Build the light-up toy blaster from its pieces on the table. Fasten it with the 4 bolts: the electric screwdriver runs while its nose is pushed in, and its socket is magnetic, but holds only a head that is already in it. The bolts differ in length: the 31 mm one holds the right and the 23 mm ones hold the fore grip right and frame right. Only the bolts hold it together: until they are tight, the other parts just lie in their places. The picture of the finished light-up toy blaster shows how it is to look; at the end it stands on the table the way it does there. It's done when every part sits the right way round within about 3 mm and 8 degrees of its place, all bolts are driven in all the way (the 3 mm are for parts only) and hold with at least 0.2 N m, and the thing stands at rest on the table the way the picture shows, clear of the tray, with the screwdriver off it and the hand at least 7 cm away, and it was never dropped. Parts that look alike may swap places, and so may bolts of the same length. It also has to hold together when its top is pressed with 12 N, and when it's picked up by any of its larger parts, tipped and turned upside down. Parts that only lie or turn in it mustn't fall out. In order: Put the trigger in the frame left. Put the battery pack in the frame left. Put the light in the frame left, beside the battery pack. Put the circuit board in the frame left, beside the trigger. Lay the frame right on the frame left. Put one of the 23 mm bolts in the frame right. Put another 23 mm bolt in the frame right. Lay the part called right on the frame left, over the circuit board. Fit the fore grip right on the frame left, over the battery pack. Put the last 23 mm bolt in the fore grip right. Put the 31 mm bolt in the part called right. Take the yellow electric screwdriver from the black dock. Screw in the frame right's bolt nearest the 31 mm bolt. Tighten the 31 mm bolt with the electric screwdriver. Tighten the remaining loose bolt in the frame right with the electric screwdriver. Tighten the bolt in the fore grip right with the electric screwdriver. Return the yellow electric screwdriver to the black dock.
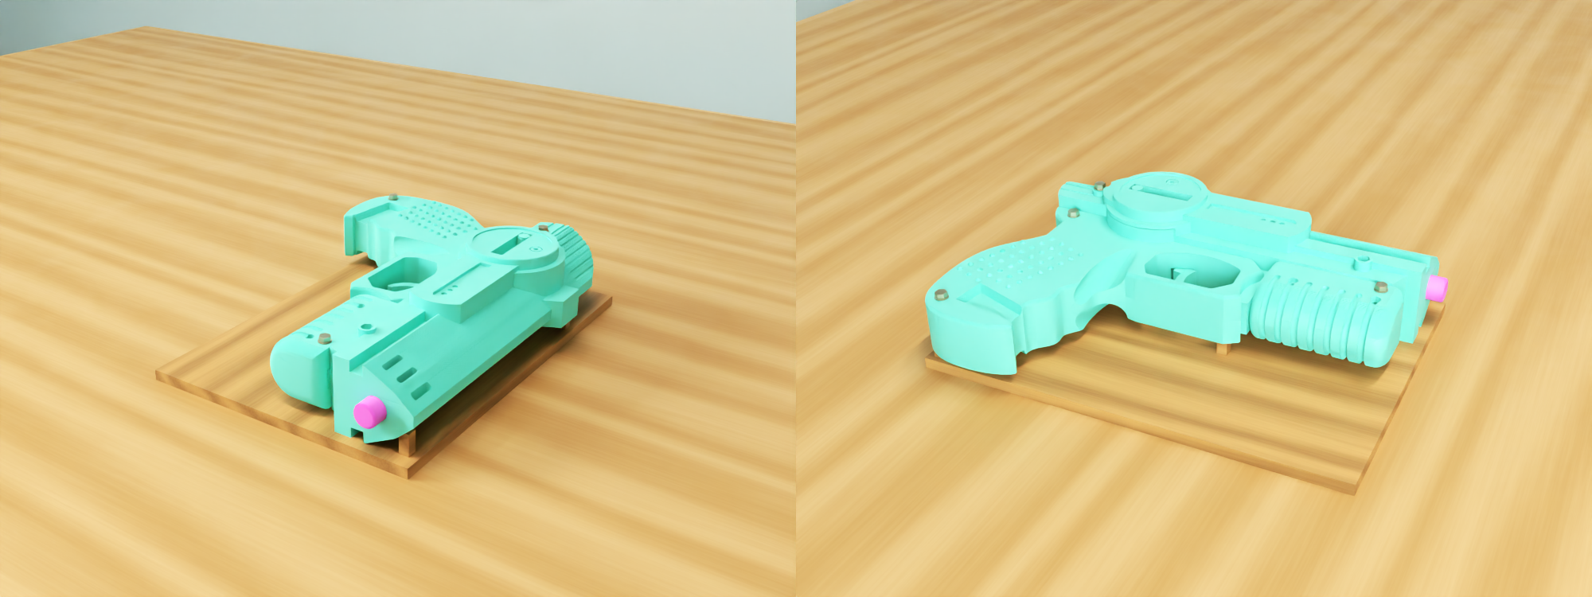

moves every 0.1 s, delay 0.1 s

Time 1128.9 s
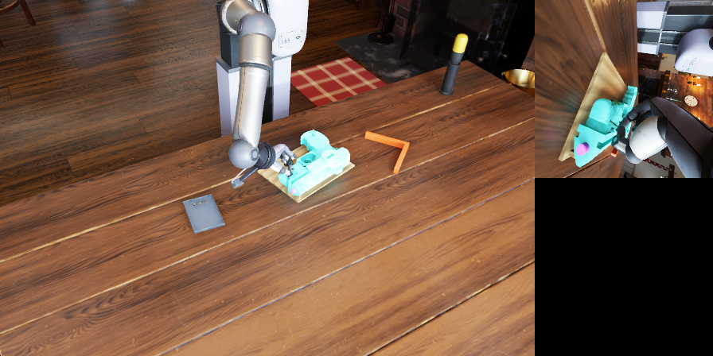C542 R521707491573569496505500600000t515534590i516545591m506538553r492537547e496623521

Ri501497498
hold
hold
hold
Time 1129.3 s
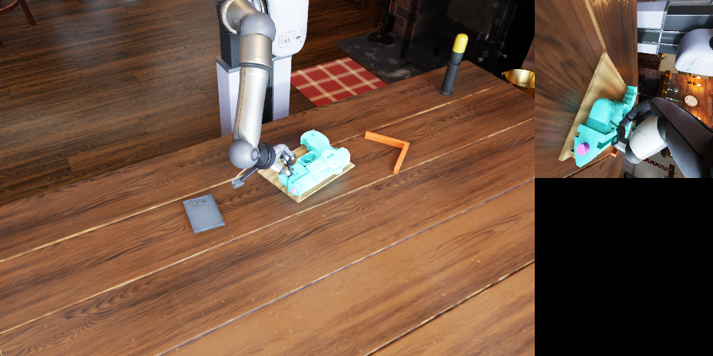C542 R521707491573569496505500600000t516534590i516545591m506538553r492537547e496623521

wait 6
R500500501
hold
hold
hold
hold
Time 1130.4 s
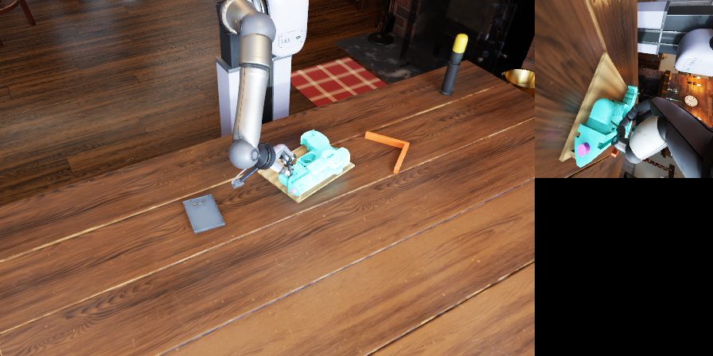C542 R521707490573569496505500600000t516534590i516545591m506538553r492537547e496623521

hold
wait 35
Rt500504498
R501499501500500499500
R500499501500500498500
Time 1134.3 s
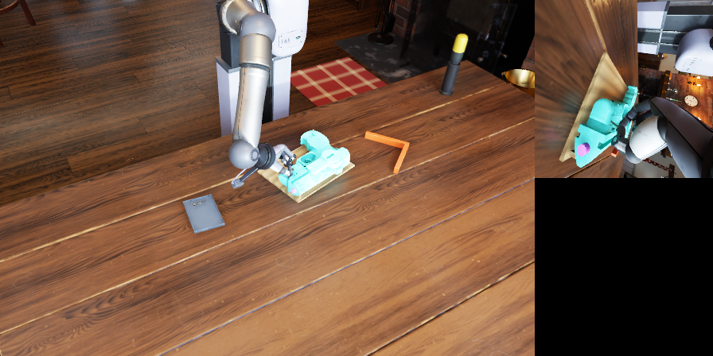C542 R521707490573569496505500600000t516534590i516545591m506538553r492537547e496623521

R500499501500500496500
R500499501500500495500
R500500501499500493500
R499500501499500492500
